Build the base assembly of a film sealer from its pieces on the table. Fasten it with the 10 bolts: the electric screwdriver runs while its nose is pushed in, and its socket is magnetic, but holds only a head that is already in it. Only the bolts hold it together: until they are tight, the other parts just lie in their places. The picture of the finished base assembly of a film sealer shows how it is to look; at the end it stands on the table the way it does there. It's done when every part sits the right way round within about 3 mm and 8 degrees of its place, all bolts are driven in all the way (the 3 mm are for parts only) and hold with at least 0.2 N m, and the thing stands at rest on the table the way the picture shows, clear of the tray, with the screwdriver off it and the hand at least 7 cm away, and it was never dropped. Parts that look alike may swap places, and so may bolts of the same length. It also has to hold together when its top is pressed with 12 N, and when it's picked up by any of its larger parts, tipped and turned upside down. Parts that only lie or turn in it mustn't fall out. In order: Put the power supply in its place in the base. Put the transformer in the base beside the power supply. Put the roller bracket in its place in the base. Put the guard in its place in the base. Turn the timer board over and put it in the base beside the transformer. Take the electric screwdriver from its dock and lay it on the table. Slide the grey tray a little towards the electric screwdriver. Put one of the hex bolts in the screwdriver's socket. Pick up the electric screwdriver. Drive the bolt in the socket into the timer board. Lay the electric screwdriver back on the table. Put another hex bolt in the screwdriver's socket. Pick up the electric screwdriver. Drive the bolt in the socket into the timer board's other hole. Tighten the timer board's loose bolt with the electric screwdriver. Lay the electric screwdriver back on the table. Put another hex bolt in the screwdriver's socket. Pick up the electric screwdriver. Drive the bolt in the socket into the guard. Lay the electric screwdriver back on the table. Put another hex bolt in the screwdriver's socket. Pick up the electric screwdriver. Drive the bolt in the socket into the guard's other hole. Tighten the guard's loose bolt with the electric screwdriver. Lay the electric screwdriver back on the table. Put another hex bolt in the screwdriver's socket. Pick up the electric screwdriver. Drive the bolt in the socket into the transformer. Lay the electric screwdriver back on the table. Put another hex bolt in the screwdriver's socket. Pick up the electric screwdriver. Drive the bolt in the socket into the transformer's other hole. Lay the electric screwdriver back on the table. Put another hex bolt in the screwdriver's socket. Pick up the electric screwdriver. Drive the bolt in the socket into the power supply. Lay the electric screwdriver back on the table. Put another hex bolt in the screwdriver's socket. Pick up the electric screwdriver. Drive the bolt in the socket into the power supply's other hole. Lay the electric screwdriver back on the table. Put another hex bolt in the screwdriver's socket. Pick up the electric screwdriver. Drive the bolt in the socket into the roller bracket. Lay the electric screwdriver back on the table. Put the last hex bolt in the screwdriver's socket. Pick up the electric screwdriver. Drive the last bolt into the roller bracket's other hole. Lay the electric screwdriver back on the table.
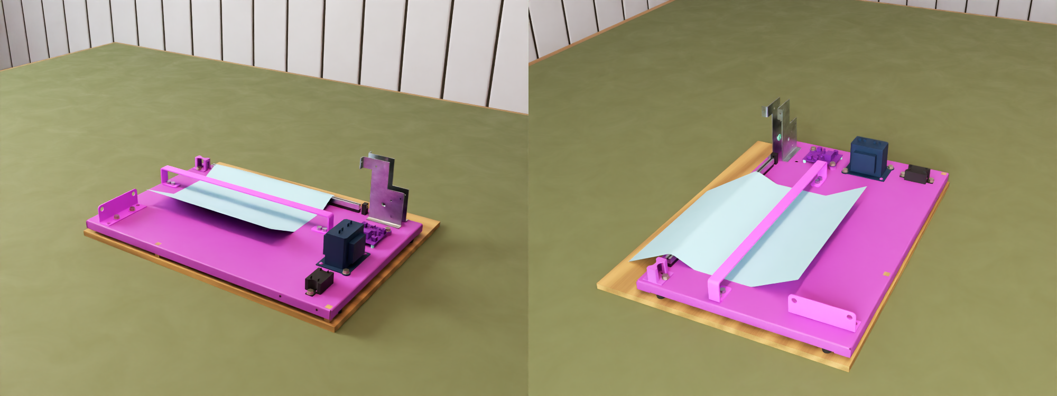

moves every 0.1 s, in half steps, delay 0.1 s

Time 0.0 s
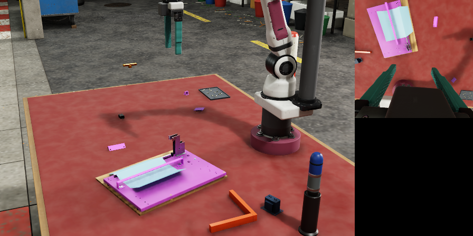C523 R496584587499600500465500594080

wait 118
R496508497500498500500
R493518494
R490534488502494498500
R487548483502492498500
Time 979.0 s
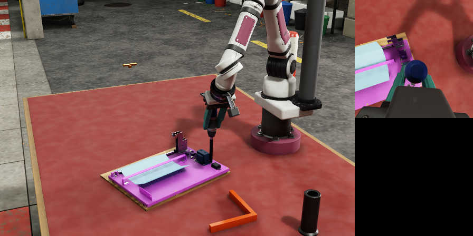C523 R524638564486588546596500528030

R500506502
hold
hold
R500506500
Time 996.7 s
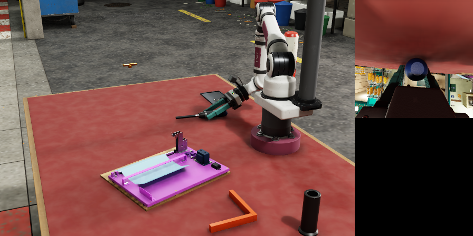C523 R525669666414547479524501403042

R502464500500500500497
R502456500500500500507
R502452502500498498514
R501458515504496493503
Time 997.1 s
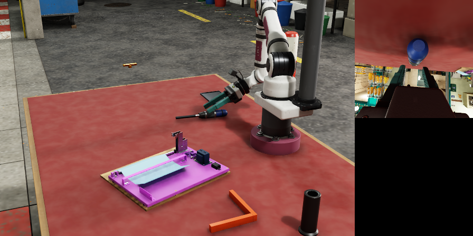C523 R525661666415548480524501403039

R503468527505492485500
R506484542510486473500
R509498557514482464500
R512510572517480457500
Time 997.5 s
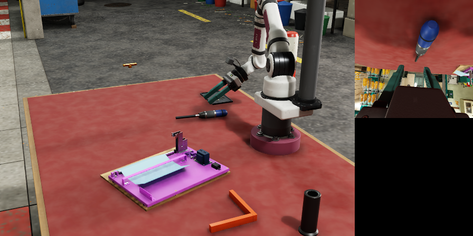C523 R526655673425562476531502405042

R516520581520478451492
R519526588521476447500
R522528592522476445490
R522528592523476446500
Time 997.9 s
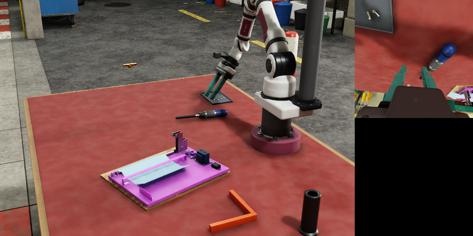C523 R530659690456587476548500412027

R522526592523478448491
R520526582522480453500
R517528567519482459497
R515526548515486468500
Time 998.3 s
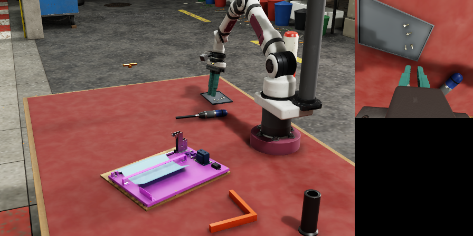C523 R534665708493599486560493420011

R512522531510492480500
R509516514506494489500
R505510505
hold
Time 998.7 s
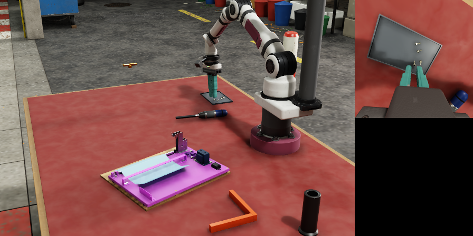C523 R536668714506599492563489423011

hold
hold
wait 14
R500502498
R500506498
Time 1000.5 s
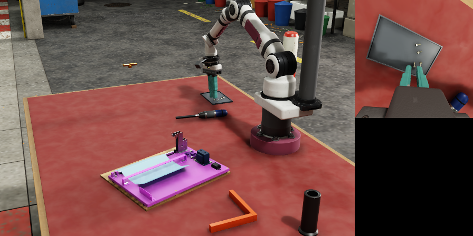C523 R536669714507599492563489423011

R501508496
R501510496
R498510498
R498510498
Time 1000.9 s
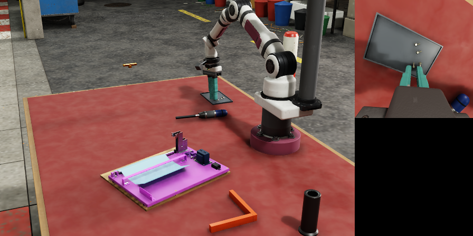C523 R536671713507599492564489423011

hold
R500502500
hold
hold
R500500500
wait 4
R500500500500500500497
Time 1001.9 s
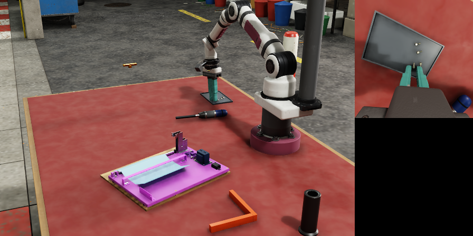C523 R536672713507599492563490423011

hold
hold
R500500500500500500497
hold
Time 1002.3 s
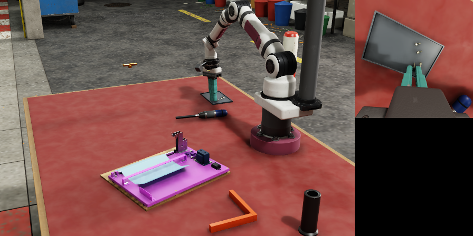C523 R536672713507599492563490423006

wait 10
R500498500
R500496500
R502492502500498500500
R502490502500492500500
